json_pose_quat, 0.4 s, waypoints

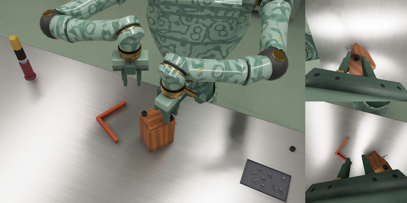R 394 -196 189, 1 0 -100, -17 99 0, 34. L 496 -54 161, 0 0 -100, 87 -50 0, 34. Base. Camera 1066 -32 933, -62 -9 -78, -14 99 0
{"right": {"position": [0.394, -0.196, 0.189], "rotation": [0.004, -0.085, 0.996, -0.001], "gripper": 0.034}, "left": {"position": [0.496, -0.054, 0.161], "rotation": [0.000, -0.866, -0.500, -0.001], "gripper": 0.034}, "base": [0.000, 0.000, 0.000]}

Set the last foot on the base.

{"left": {"position": [0.495, -0.035, 0.195], "rotation": [0.000, -0.864, -0.504, -0.001]}}
